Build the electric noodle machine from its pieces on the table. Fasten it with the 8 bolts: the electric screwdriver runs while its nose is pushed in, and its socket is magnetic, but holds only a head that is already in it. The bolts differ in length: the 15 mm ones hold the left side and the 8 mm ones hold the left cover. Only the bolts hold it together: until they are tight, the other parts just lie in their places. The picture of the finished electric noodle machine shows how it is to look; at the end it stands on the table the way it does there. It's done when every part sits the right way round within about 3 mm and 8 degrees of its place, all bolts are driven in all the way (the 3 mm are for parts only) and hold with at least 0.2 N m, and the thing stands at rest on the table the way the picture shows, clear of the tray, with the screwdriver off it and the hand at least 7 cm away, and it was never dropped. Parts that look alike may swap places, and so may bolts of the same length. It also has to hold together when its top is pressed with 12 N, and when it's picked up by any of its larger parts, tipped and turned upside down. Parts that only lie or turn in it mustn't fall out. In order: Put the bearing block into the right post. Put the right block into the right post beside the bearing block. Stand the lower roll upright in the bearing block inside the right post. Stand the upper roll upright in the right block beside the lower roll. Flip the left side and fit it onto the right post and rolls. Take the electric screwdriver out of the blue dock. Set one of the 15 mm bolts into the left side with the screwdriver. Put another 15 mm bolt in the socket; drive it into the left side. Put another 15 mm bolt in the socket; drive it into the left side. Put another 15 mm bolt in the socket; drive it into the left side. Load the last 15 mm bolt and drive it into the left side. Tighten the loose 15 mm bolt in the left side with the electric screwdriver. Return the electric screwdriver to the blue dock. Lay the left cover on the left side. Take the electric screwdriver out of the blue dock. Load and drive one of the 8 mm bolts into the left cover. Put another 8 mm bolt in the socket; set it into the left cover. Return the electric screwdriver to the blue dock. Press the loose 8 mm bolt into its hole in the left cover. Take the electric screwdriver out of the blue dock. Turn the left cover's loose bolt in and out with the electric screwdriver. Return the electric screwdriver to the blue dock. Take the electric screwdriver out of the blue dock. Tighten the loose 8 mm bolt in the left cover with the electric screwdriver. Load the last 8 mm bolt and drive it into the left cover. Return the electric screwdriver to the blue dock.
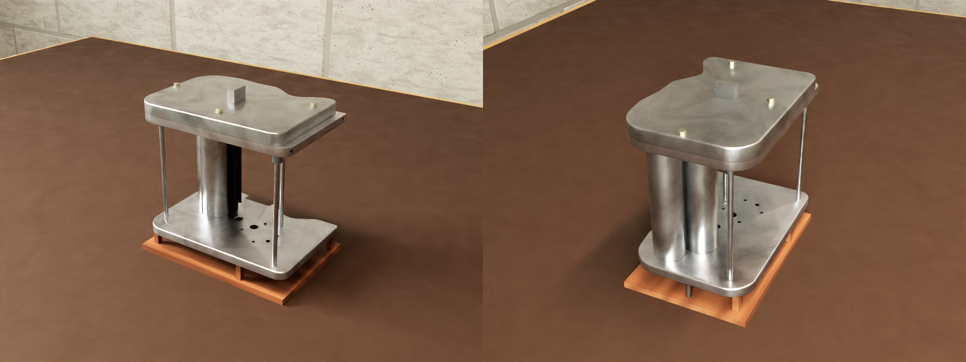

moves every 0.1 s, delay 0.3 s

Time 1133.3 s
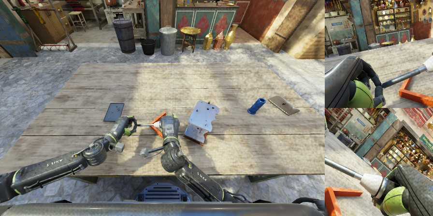C550 R504623331503577564492437577000t515541623i521547624m504545621r488547622l473589609e567629242 L468627328554572544507549413000t517461606i519448608m507455563r490457556l478458551e379591248 E500550

hold
hold
hold
L501499500
